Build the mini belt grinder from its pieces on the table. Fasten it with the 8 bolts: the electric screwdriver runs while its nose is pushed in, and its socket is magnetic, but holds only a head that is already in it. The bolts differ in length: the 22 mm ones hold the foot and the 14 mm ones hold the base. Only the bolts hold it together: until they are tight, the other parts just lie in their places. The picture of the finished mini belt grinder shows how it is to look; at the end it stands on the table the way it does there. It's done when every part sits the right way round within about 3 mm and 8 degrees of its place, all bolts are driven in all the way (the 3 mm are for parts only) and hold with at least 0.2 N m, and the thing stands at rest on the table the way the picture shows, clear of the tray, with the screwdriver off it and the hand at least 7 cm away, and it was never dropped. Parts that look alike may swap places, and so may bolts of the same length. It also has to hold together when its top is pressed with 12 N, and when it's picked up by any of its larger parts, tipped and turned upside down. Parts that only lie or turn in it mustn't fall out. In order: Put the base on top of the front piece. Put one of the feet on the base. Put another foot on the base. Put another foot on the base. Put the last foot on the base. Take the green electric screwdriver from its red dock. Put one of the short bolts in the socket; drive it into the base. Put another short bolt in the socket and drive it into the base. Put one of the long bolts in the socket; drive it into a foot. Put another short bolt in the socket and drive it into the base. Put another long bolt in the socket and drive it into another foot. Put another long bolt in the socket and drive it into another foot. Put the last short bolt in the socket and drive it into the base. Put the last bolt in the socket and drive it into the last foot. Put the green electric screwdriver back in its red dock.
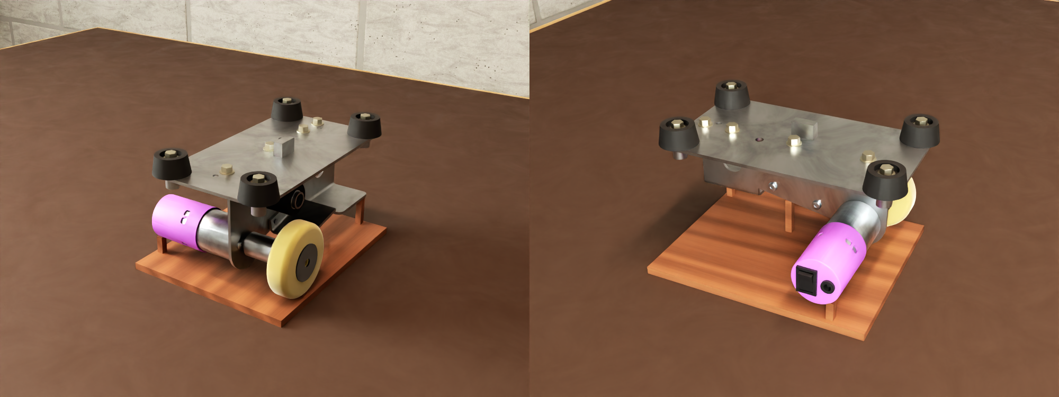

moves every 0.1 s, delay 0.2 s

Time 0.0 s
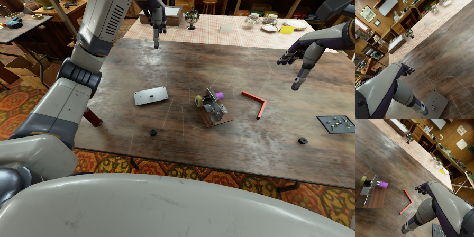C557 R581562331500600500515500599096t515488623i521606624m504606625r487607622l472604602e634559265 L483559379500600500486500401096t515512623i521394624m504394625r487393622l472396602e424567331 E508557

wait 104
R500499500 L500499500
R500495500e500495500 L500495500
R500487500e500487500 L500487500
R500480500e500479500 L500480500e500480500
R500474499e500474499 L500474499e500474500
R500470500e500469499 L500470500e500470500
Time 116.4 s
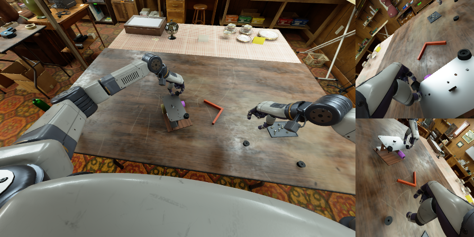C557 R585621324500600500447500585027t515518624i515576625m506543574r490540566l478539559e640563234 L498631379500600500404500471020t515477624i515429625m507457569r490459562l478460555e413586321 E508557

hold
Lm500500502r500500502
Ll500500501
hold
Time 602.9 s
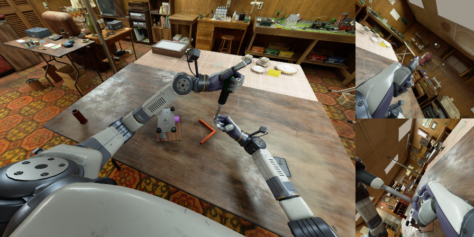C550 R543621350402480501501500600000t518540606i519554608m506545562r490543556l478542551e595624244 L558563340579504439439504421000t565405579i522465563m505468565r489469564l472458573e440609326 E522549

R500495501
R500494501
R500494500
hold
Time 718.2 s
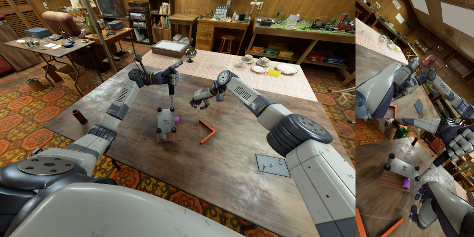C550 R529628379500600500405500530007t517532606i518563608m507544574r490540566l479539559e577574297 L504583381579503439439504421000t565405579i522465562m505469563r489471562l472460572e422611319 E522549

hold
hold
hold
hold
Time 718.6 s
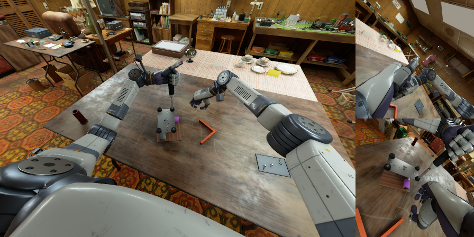C550 R529628379500600500405500530007t517532606i518563608m507544574r490540566l479539559e577574297 L504583381579504439439504421000t565405579i522465562m505469563r489471562l472460572e422611319 E522549

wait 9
L501500500
L502500500
L502501501
hold
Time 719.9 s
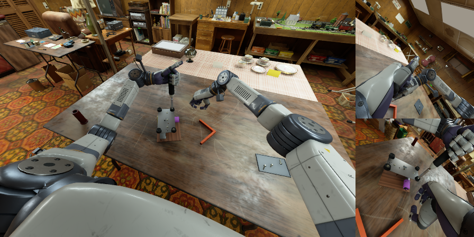C550 R529628379500600500405500530007t517532606i518563608m507544574r490540566l479539559e577574297 L504583381579503439439504421000t565405579i522465562m505469563r489471562l472460572e422611319 E522549

L499500501
L498501500
L498501499
L498500498
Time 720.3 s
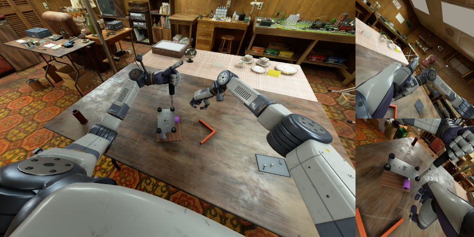C550 R529628379500600500405500530007t517532606i518563608m507544574r490540566l479539559e577574297 L504583381579504439439504421000t565405579i522465562m505469563r489471562l472460572e422611319 E522549

L499500498
L501500499
L502500499
L503500499
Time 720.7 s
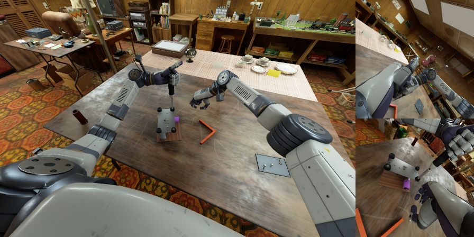C550 R529628379500600500405500530007t517532606i518563608m507544574r490540566l479539559e577574297 L504583381579504439439505421000t565405579i522465562m505469563r489471562l472459572e422611319 E522549

L502500500
L502500502
L500500503
L499500503
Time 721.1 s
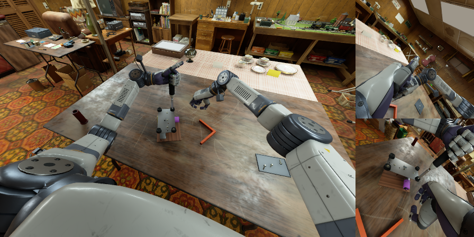C550 R529628379500600500405500530007t517532606i518563608m507544574r490540566l479539559e577574297 L505584381579504439439505421000t565405579i522465562m505469563r489471562l472460572e422611319 E522549

L498499502
L497500500
hold
L500500498
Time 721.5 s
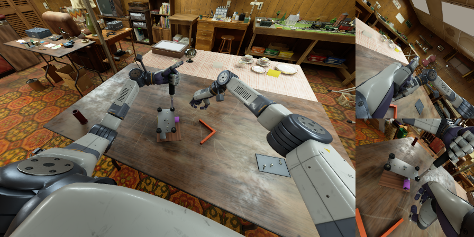C550 R529628379500600500405500530007t517532606i518563608m507544574r490540566l479539559e577574297 L505583382579504439439504421000t565405579i522465562m505469563r489471562l472460572e422611320 E522549

hold
hold
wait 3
Le520512497
hold
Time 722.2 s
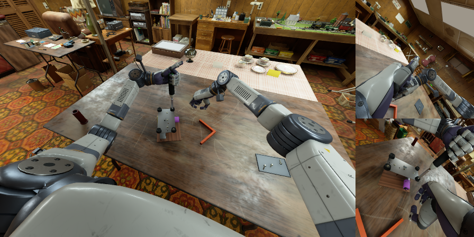C550 R529628379500600500405500530007t517532606i518563608m507544574r490540566l479539559e577574297 L504583381579504439439504421000t565405579i522465562m505469563r489471562l472460572e422611319 E522549

hold
hold
hold
hold
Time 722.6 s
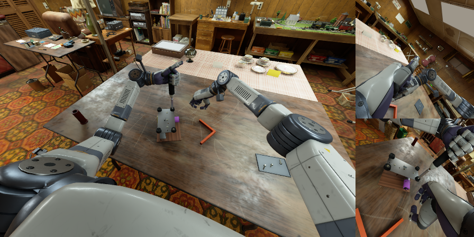C550 R528628379500600500405500530007t517532606i518563608m507544574r490540566l479539559e577573297 L504583381579504439439504421000t565405579i522465562m505469563r489471562l472460572e427614318 E522549

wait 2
L500501500
L500503500
L500504500
hold
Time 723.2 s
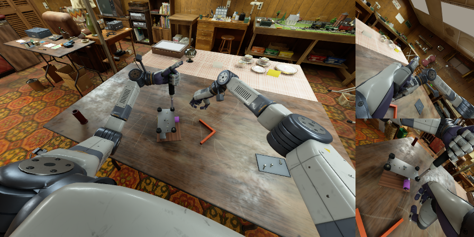C550 R529628379500600500405500530007t517532606i518563608m507544574r490540566l479539559e577574297 L504583381579504439439504421000t565405579i522465562m505469563r489471562l472460572e427614319 E522549

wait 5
L500504501
hold
hold
L500504501
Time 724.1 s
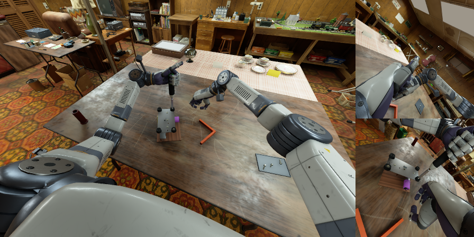C550 R529628379500600500405500530007t517532606i518563608m507544574r490540566l479539559e577574298 L504584381579504439439505421000t565405579i522465562m505469563r489471562l472460572e427614319 E522549

L500505501
hold
hold
hold
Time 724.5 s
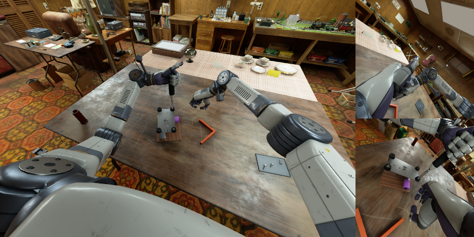C550 R529628379500600500405500530007t517532606i518563608m507544574r490540566l479539559e577574298 L504584381579505439439505421000t565405579i522465562m505469563r489471562l472460572e427614319 E522549

L500504501
L500505501
hold
hold
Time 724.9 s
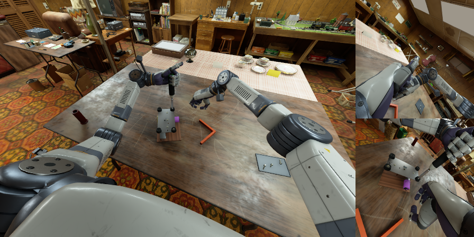C550 R529628379500600500405500530007t517532606i518563608m507544574r490540566l479539559e577574298 L504584381579505439439505421000t565405579i522465562m505469563r489471562l472460572e427614319 E522549

hold
hold
L500505501
hold
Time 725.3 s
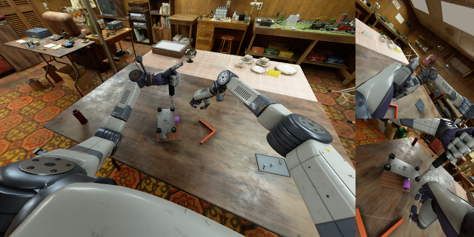C550 R529628379500600500405500530007t517532606i518563608m507544574r490540566l479539559e577574298 L504585381579505439439505421000t565405579i522465562m505469563r489471562l472460572e427614319 E522549

hold
hold
hold
hold
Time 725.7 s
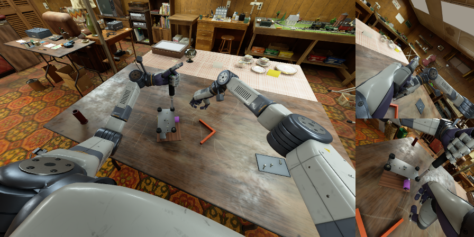C550 R529628379500600500405500530007t517532606i518563608m507544574r490540566l479539559e577574298 L504585381579505439439505421000t565405579i522465562m505469563r489471562l472460572e427614318 E522549

L500505500
hold
L500504501
hold
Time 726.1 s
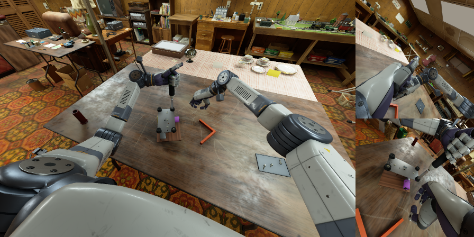C550 R529628379500600500405500530007t517532606i518563608m507544574r490540566l479539559e577574298 L504585381579505439439505421000t565405579i522465562m505469563r489471562l472460572e427615318 E522549

L500505501
hold
L500504501
L500504501
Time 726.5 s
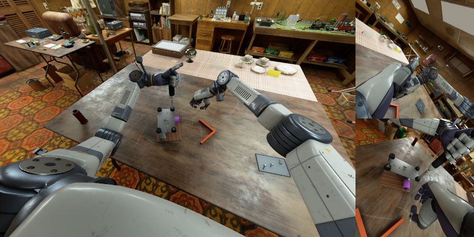C550 R529628379500600500405500530007t517532606i518563608m507544574r490540566l479539559e577574298 L504585381579505439439505421000t565405579i522465562m505469563r489471562l472460573e427615318 E522549

hold
L500505501
hold
hold
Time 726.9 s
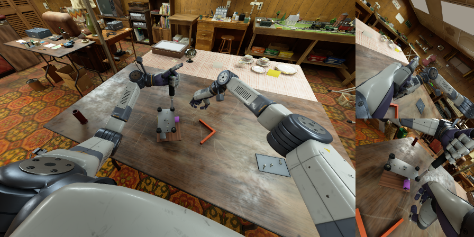C550 R529628379500600500405500530007t517532606i518563608m507544574r490540566l479539559e577574298 L504586381579505439439505421000t565405579i522465562m505469563r489471562l472460573e427615318 E522549

hold
hold
R502501500 L500505501
R509503496
